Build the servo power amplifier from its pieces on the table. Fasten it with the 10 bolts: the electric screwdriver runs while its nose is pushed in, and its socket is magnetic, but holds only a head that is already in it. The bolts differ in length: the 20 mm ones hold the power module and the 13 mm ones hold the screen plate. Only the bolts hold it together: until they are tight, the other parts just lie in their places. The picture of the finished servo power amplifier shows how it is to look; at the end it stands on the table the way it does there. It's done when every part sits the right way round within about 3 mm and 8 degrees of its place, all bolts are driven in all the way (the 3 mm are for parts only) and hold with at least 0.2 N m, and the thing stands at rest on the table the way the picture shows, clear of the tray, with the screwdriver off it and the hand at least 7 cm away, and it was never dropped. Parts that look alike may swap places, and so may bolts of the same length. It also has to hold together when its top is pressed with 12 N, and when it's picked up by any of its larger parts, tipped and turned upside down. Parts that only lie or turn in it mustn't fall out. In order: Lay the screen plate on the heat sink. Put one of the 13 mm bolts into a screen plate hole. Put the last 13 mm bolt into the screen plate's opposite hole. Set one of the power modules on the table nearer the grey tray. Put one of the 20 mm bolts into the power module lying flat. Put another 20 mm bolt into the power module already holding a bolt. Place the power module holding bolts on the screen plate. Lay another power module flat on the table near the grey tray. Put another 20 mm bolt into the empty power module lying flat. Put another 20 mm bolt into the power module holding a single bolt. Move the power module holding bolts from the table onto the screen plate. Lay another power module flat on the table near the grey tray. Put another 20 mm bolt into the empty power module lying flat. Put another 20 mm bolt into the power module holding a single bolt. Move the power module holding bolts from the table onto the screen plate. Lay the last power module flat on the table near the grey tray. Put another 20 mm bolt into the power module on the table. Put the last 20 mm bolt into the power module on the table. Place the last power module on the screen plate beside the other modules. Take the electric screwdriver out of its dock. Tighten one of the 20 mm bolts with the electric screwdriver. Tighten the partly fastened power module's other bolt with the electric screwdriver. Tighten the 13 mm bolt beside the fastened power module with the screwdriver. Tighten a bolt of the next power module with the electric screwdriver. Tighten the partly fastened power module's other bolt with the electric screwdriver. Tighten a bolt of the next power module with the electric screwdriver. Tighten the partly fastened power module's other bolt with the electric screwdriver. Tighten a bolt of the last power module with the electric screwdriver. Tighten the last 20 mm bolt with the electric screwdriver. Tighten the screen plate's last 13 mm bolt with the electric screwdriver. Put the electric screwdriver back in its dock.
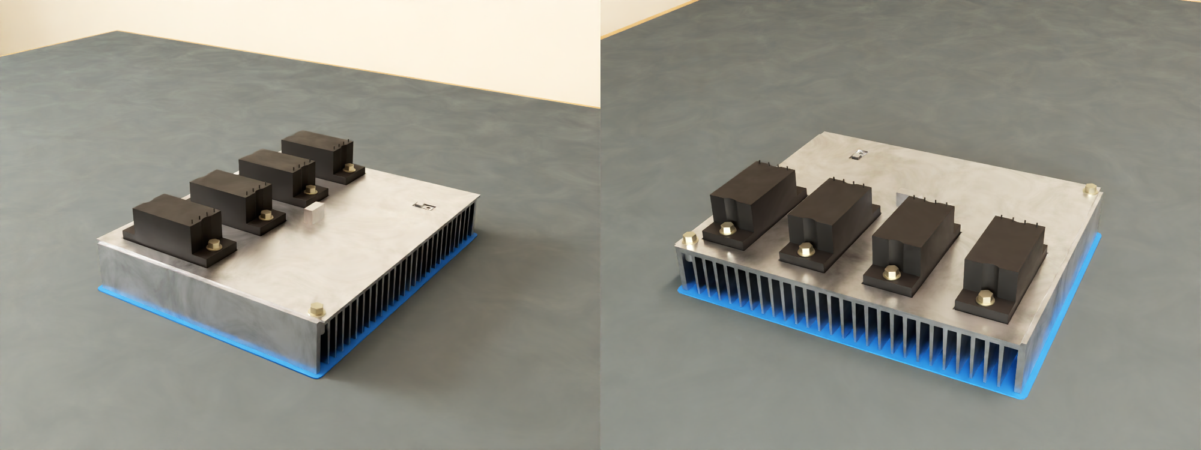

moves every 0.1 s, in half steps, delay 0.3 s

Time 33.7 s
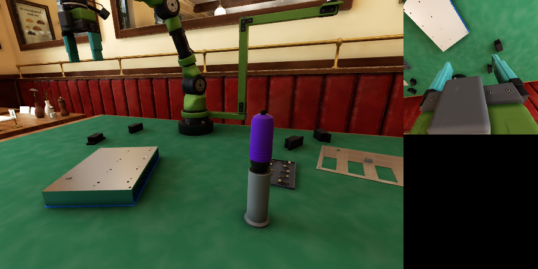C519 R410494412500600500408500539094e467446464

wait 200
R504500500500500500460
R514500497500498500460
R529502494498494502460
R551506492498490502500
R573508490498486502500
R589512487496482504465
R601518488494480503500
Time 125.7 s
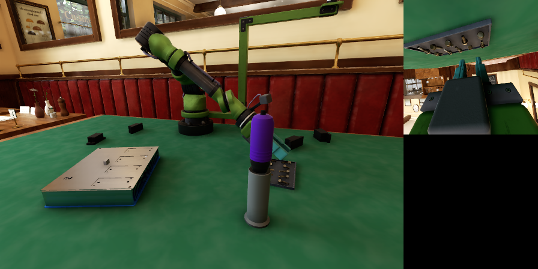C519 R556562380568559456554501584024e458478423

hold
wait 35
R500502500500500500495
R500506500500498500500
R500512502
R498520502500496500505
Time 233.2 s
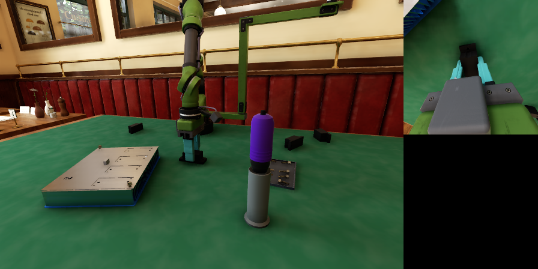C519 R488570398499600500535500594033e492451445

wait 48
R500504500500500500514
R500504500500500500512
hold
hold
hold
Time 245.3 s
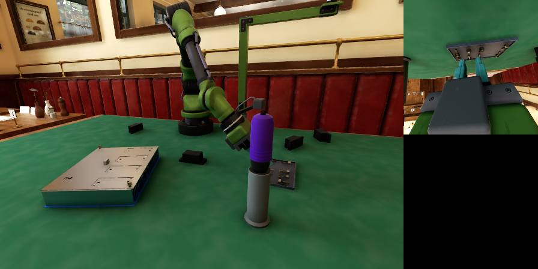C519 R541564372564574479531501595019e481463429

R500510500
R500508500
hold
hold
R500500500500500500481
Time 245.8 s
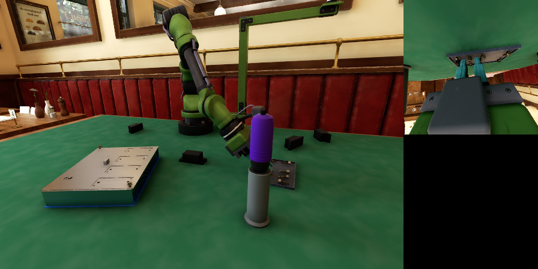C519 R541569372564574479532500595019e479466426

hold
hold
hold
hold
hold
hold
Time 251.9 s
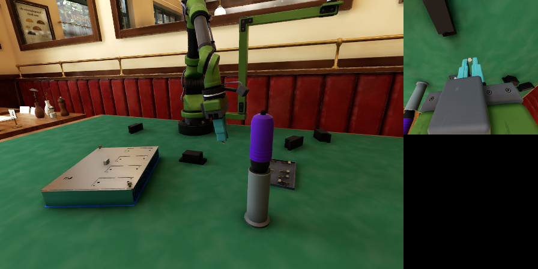C519 R512555400512599502533494594011e492447455

R466498477517498560500
R474498476514500551500
R482498478511500541500e538538457
R487498485508498529500
R493500491505498516500e508518479
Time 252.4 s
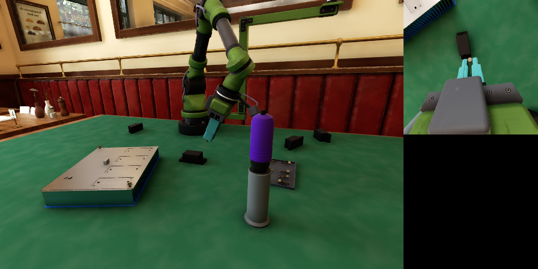C519 R501554397458589518535498594011e505453446

R498502496502500506500
hold
R500500500
hold
hold
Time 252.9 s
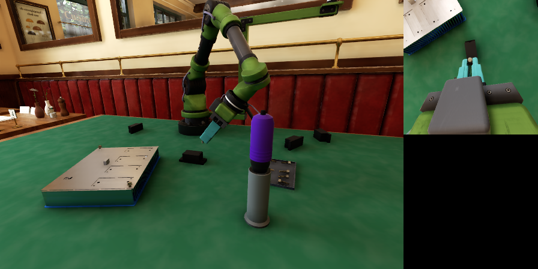C519 R498553394442578522535500594011e511460439

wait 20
R500502500
R500508500
R500518502
R500532502
R500542502
R500544504
R500540504
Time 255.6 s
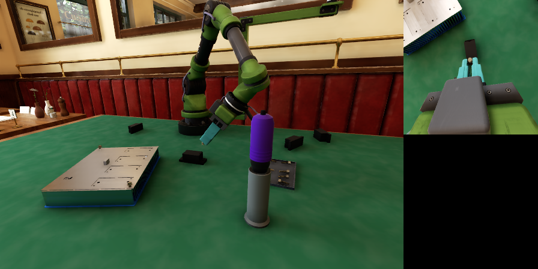C519 R498555394442578522535500594011e511460438

R500530500
R500518500
R502510500
R502506500
hold
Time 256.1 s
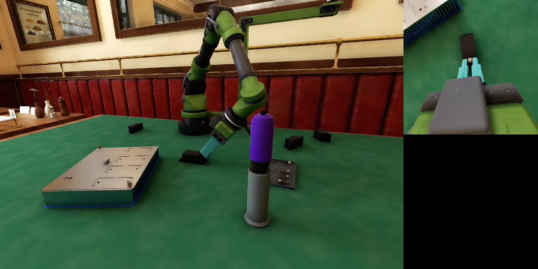C519 R498566394442578522535500594011e513465433

hold
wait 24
R500502498
hold
R500504498
R500506500
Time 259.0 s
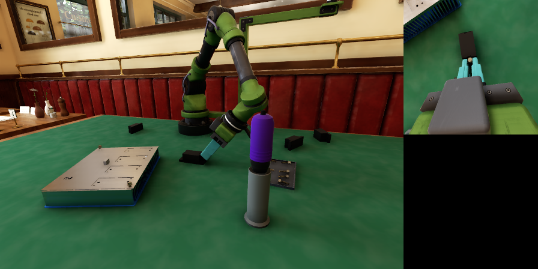C519 R498567394442578522535500594011e514466433

R500506500
R498506500
hold
hold
R500506502
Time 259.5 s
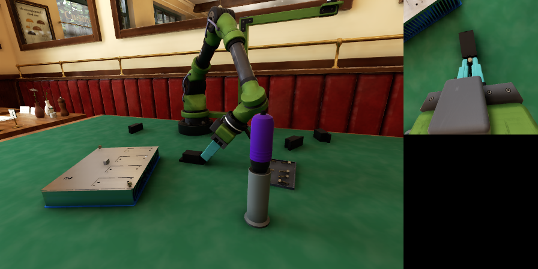C519 R498568394442578522535500594011e514466432

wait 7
R500504502
hold
R502504504
hold
R500504504
R496504504
R496504502
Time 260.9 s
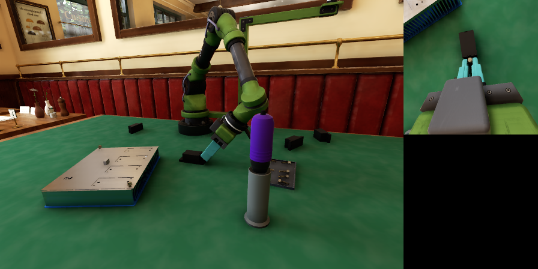C519 R498568394442578521535501594011e514466432

R496504498
R498504496
hold
R504500498
R504500500
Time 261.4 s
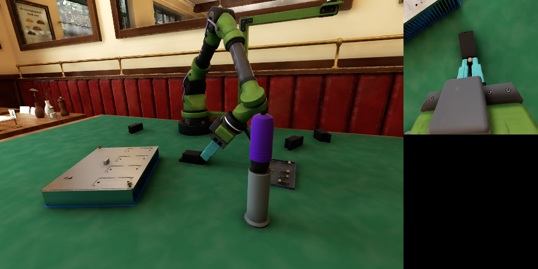C519 R498568394442578522535500594011e514466432

R502500502
hold
R500502502
hold
hold
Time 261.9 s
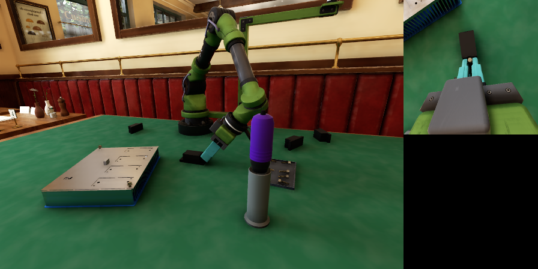C519 R498568394442578522535500594011e514467432

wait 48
R500502500
R500504500
R500504500
R500504500
R500504500500500500514
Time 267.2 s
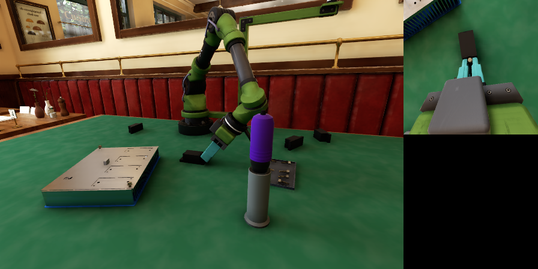C519 R498569394442578522535500594011e514467432

R500502500500500500508
hold
hold
hold
hold
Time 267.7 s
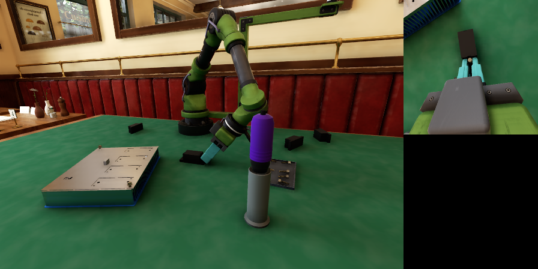C519 R498570394442578522535500594011e514467432

R500498500
R500496500
R500490500
R502484498
R506476497498500498500
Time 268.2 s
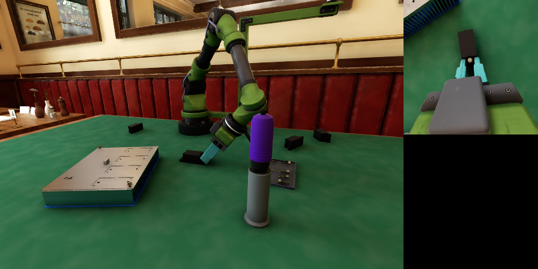C519 R498570394442578522535500594019e514467432

R512470495495500494500
R521470490487500487500
R534476483478500476500
R544484477473502466505
R552492474468502455500
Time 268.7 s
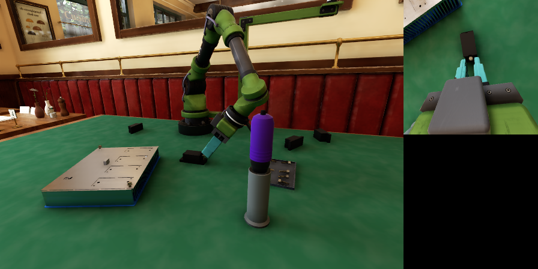C519 R500564393445581519535502594019e513464435

R561498471464502449500
R565498471466504445500
R566498473471504443500
R568500473473502442500
R570502474475502442500
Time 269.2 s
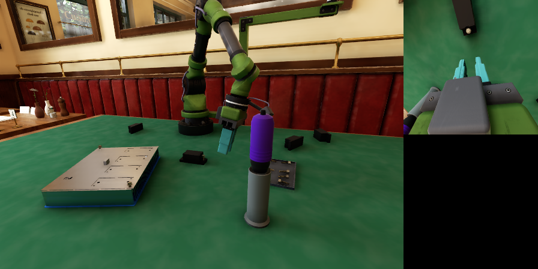C519 R514561387480598493540514591024e504454444

R570506478479502442500
R568508479483502442500
R560510481486500449500
R549508484490500455500
R537504491495500467500
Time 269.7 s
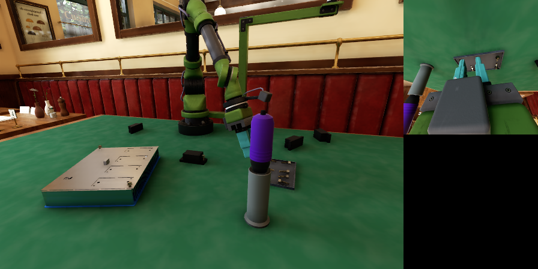C519 R533562380532590471549510587024e491452444

R522500496496498480500
hold
R502502498500500496500
hold
R500500500
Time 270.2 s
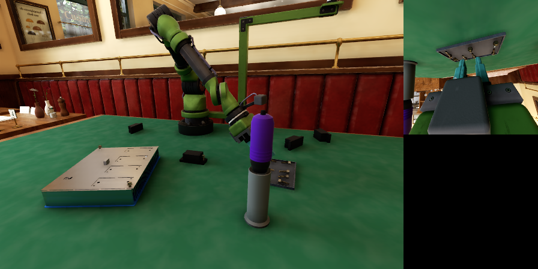C519 R543563377557574465551501586024e467465431

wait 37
R500502500500500500495
R500508502500502500500
R502516502
R502522502500504500505
R500522502
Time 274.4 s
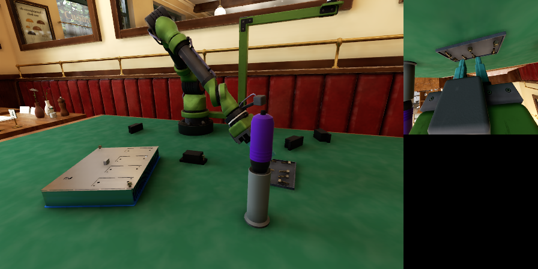C519 R544563377558574466551500586024e465466430

R502518502
R502512500
R502508500
hold
hold
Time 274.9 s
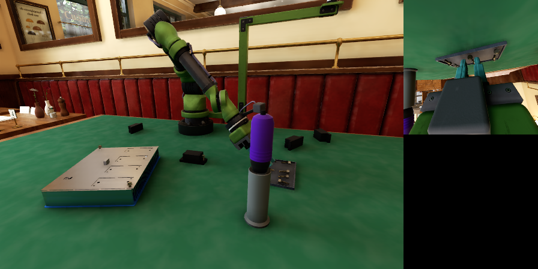C519 R544568378557574464553500585019e465470427

R500500500500500500481
hold
hold
hold
hold
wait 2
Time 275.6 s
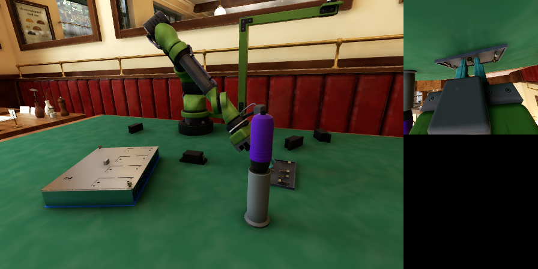C519 R544569378557574464553500585016e465471426

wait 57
R500498500
R500494500
R500488500500502500500
R498480502502502500500
R490472503506506498500
R478468504512514495500
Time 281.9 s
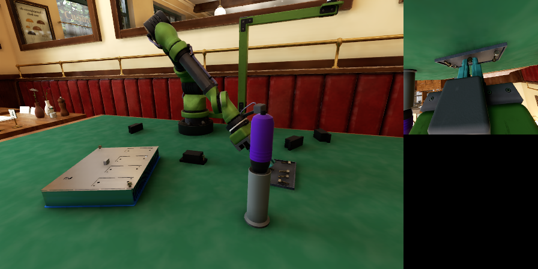C519 R544568378557574464553500585011e465470426

R463468505521526490500
R451470508529536486500
R445476512535542485500
R441482515538546483500
R441486515538546481500
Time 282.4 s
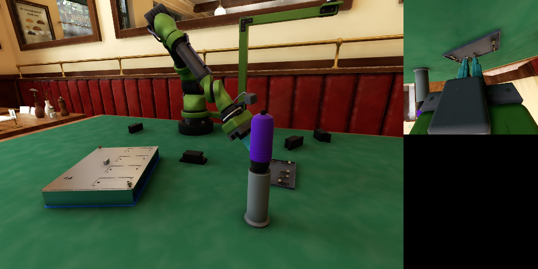C519 R538561379556575465565487575011e464463434

R443486515538546481500
R444488518538548483500
R444490520538548483500
R446490520538548483500
R450492520538548483500
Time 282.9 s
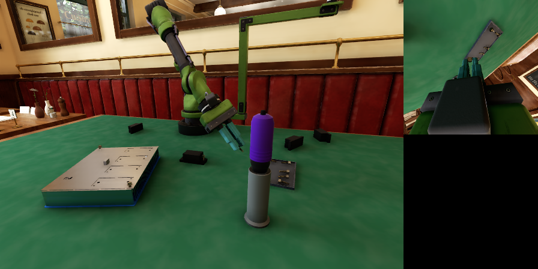C519 R522556383554578468584455531011e462455446

R452494518538548483500e512486523
R452494518536546483500
R452494518536548483500
R454496520538548483500
R456496521538548483500
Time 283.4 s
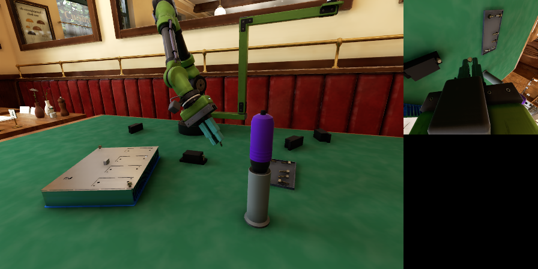C519 R508553388553580472575440473011e466450455

R458496519536548483500
R465498515531540486500
R475500512525530490500e516496497
R481500510519524491500e533496491
R481500509517522491500e543496485
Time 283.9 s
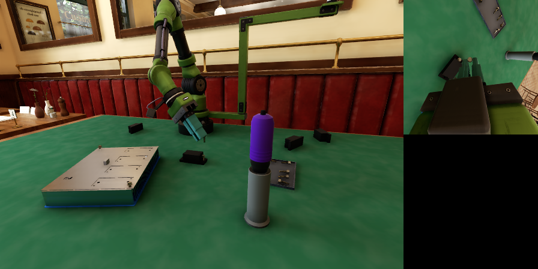C519 R495552394554580474542448426011e469447459

R481500509517522491500e546498482
R481500509517524493500e548502480
R483500509517524493500e550504476
R483500509517522491500e550508472
R481502509519524491500e553514466
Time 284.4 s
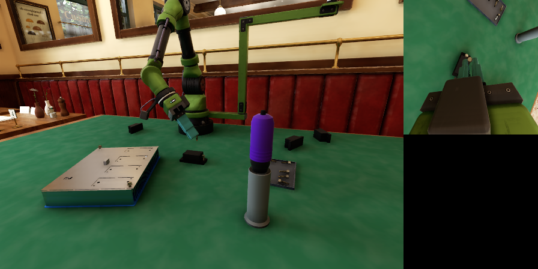C519 R490552397555580476519460410011e477446457

R475504512523530490500e562524455
R473506514527534488500e567536443
R471506514527536488500e563546437
R471506512527536488500e556554434
R477506508521530490500e539550443
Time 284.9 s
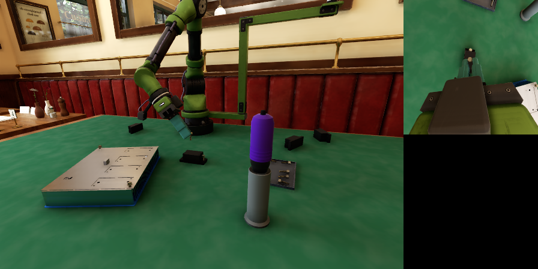C519 R485552400557579478492478403011e492450448

R485506507515520493500e521536462
R492504505508510495500
hold
R500502500
hold
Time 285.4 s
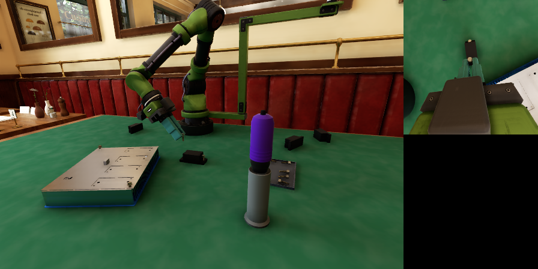C519 R479554402558579478466499406011e505462434

hold
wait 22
R500502500e507508493
R500508498
R500520498e510526477
R498532500e513540465
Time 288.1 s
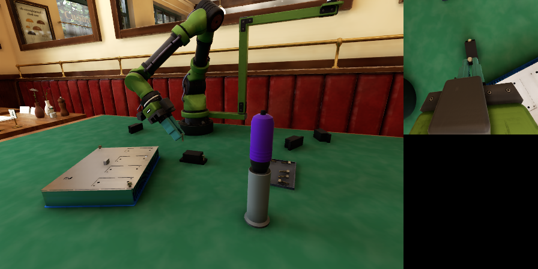C519 R479554402558578478465500406011e505462433

R498540500e513550459
R500542498
R500538496
R498528498
R498516500
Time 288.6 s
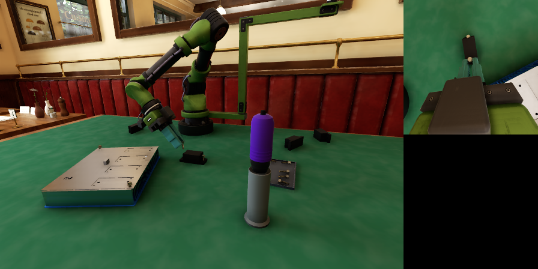C519 R479562402558578479465500406011e508471425

R498508498
hold
R500502500
hold
hold
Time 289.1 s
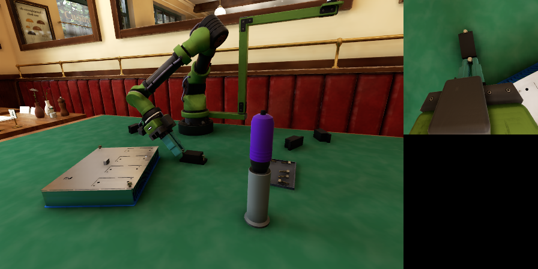C519 R478567401558578478465500406011e507476421

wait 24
R500500502
R502500502
hold
hold
hold
hold
hold
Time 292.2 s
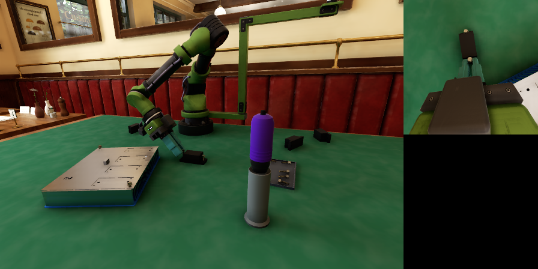C519 R479567402558578478465500406011e507476421

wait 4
R502502500
R502504500
R502506500
R500508500
hold
R500508500
hold
hold
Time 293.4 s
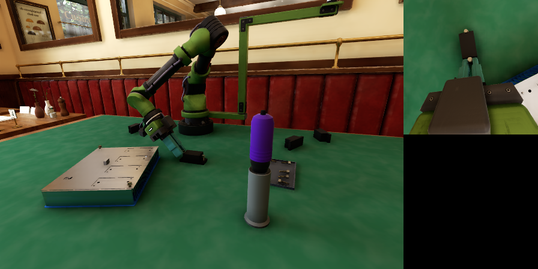C519 R479568402559578478465500406011e507477421

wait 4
R500506502
Re510510497
R498504502
R496504504
R496504504502498502500
R498504502
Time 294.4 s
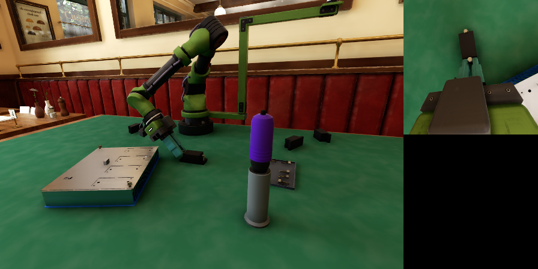C519 R479568401559578478465500406011e507477421

R498504500502500502500
R500504500
hold
R502500500
R504500500
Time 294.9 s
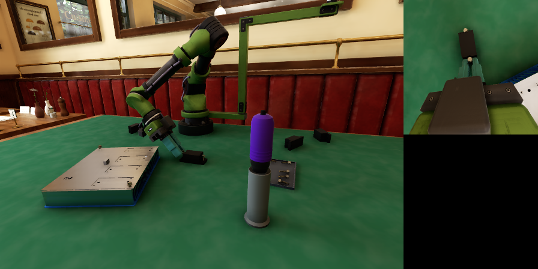C519 R479568401559578478465500406011e507477420

R504500502
R500500504
hold
R496500502
R496500500
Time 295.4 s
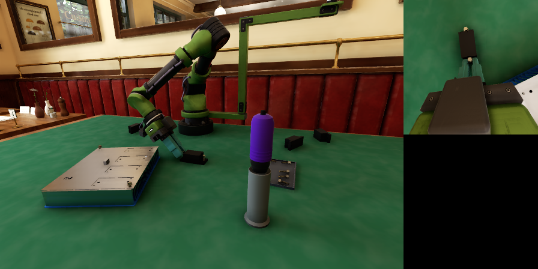C519 R479569402558579479465500406011e508478420

R498500498
R500502498
R502504498
hold
hold
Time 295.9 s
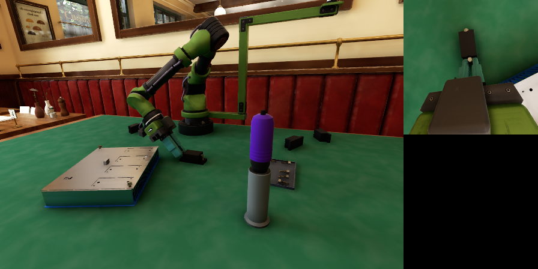C519 R478569402558579479465500406011e507478420

hold
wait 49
R500502500
R500502500500500500514
R500502500500500500508
hold
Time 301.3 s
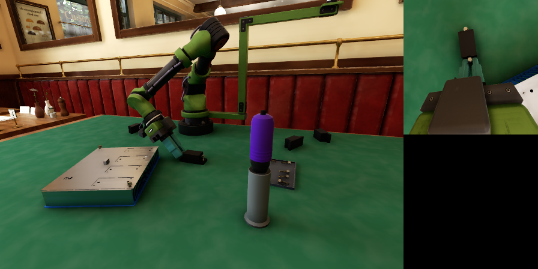C519 R479569402558579479465500406011e508478420

hold
hold
R500498500
R500494500
R500486500
